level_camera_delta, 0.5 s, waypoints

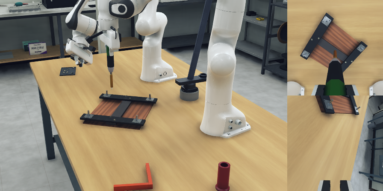R -371 652 2022, 4 68 -73, -49 -63 -60, 15. L -161 479 1661, -1 100 0, -38 -1 93, 30. Camera 789, 0 39 92, 100 1 0

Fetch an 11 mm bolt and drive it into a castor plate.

R447522613539460546495 L578528404500500500471
